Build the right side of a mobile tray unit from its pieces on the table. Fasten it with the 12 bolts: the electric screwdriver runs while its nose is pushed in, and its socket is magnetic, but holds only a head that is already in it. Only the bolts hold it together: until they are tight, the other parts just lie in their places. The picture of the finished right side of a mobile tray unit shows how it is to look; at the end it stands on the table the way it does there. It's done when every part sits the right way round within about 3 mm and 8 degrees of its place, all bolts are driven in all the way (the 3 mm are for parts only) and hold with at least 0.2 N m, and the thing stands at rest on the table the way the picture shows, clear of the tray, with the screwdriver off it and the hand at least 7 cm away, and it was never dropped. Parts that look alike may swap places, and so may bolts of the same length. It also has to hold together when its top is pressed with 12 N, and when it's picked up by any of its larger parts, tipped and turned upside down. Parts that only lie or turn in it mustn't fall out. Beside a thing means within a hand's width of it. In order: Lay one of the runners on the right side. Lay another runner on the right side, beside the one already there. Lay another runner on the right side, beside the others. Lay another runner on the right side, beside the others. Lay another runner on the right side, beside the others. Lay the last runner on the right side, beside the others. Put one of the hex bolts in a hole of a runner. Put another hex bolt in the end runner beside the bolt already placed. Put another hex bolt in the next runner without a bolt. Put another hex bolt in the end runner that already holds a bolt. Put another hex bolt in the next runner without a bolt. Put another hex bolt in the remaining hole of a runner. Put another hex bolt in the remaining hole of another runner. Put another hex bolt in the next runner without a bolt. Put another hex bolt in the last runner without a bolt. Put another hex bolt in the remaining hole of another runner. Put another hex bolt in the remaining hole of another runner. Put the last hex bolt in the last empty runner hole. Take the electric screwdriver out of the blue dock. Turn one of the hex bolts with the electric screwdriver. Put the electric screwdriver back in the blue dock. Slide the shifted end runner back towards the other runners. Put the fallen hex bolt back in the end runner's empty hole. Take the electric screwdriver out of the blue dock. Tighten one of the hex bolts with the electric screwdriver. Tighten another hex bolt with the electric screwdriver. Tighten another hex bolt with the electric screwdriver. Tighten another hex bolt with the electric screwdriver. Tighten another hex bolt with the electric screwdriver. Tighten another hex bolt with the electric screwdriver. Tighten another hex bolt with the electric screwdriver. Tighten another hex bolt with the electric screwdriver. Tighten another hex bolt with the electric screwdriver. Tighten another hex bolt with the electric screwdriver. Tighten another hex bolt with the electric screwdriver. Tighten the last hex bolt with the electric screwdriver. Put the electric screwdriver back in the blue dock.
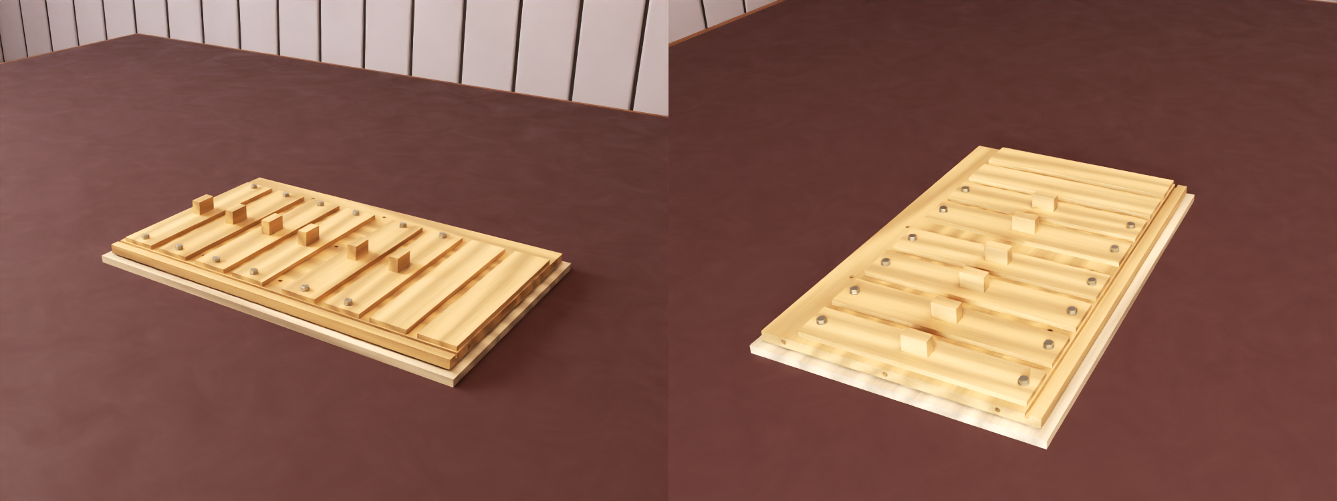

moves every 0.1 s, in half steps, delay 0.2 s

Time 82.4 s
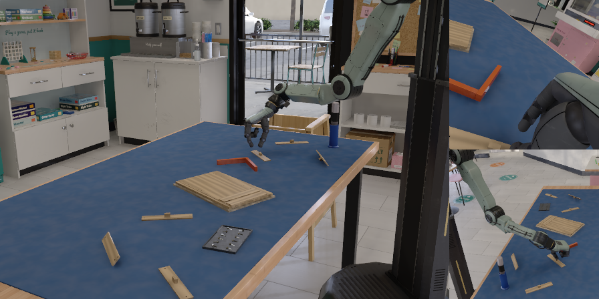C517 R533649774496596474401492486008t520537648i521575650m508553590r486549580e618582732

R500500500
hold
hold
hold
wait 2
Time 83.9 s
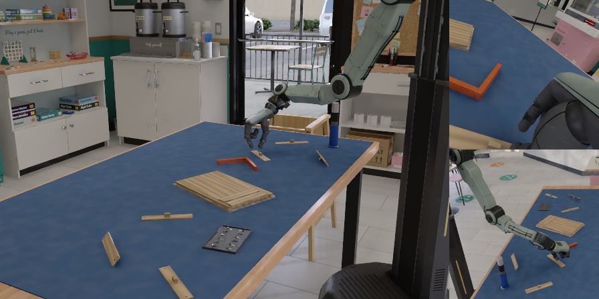C517 R533651774496596474401492486008t520537648i521576650m508553590r486549580e617582733

R500514500t500501500
R500506500t500504500i500497500
hold
Rt500503500i500496500
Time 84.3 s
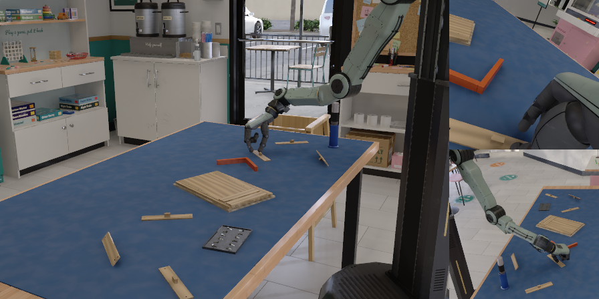C517 R533656774496596474401492486008t520537648i521576650m508553590r486549580e616581734

Rt500503500i500496500
Ri500496500
Rt500503500i501496500
Rt500503500i501496500
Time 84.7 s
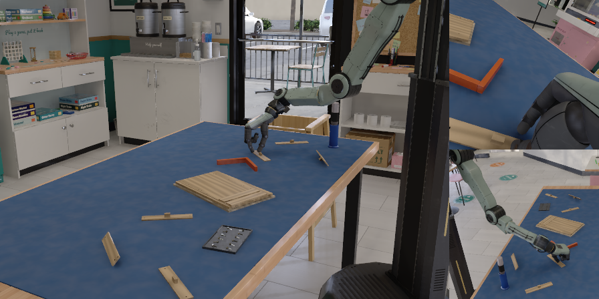C517 R533656774496596474401492486001t520542648i521571650m508553590r486549580e616581734

Rt499503500i500496500
Rt499503500i500496500
Rt499503500i500496500
Rt500503500
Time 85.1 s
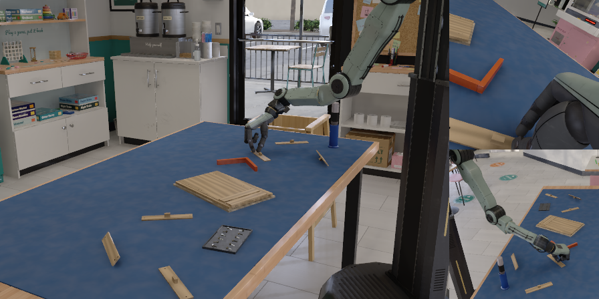C517 R533656774496596474401492486000t519545648i522566650m508553590r486549580e617581734

Rt500504500
Rt500501500
Rt501506498i501492498m500500498r500500498
Rt502513495i503485495m500500496r500500496
Rt502517494i503481493
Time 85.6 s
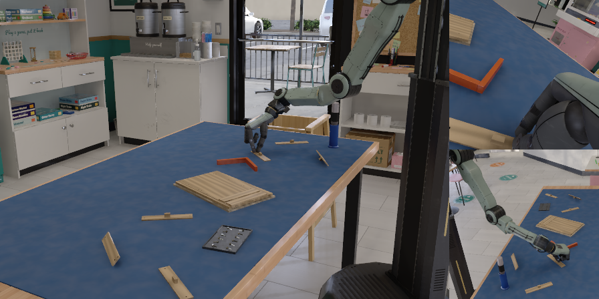C517 R533656774496596474401492486000t519547649i522564651m508553590r486549580e617581734

Rt502517494i503482493m500500497r500500497
R500498500t502513495i503487495r500500499
R500494500t501502498i500500498m500499502r500500502
R500488500t501491500i498512500m500499504r500500504
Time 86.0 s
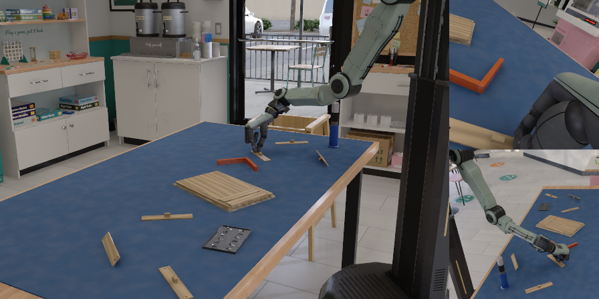C517 R533656774496596474401492486000t519548648i523561650m508553585r486549576e617581734

R500484500t500488501i497515501m500500504r500500504
R500480500i498511501
R502480499
R500482500
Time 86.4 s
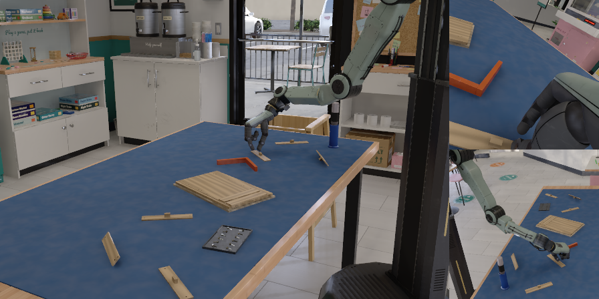C517 R533653774496596474401492486004t519539648i521573650m508552589r486549579e617582733

R500486500
Ri500501500
hold
hold
